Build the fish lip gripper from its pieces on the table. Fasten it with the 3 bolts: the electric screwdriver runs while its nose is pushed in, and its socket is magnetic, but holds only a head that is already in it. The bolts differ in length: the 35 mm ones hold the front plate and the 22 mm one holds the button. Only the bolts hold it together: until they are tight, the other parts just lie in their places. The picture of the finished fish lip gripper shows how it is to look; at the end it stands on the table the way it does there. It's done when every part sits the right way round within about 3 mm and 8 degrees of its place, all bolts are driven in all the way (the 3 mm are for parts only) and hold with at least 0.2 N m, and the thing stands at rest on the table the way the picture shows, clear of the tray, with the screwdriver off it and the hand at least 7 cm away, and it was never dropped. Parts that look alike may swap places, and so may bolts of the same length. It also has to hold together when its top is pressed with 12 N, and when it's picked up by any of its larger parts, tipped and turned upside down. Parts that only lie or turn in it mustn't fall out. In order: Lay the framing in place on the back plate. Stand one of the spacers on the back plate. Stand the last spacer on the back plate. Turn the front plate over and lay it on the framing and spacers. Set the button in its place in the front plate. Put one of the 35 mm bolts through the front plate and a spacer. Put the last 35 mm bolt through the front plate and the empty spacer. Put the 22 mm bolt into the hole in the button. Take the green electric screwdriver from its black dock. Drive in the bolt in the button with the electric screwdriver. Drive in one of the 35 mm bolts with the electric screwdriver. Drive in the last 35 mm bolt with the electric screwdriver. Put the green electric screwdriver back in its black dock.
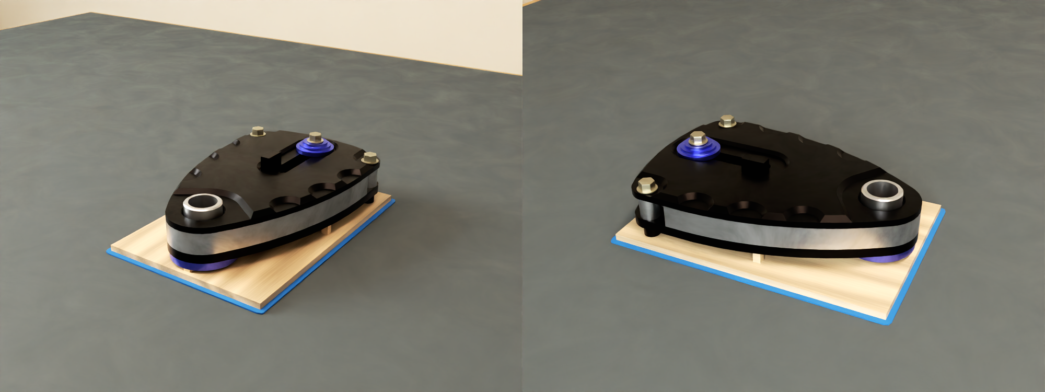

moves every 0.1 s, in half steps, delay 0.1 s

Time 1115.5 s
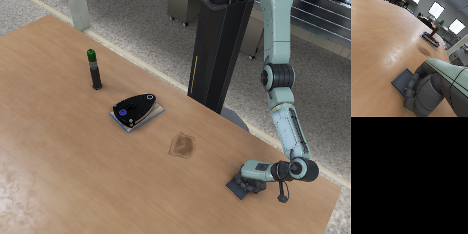C550 R588749375500600501418499557000t522545629i525564632m508552589r486548580e608670444

Rt500502498m500500496r500500497
Rt501503499i501496498r500500496
Rm500500496r500500496
Rm500500496
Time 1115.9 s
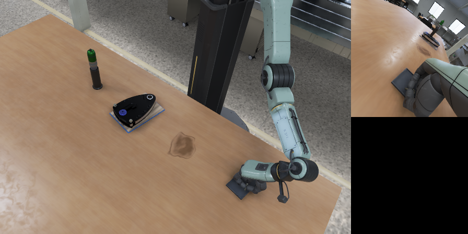C550 R588750375500600501418499557000t522545628i525564630m508552585r486548575e608670444

Rt500503499i500497499r500501498
Rm500500498r500501498
Rr500501498
hold
hold
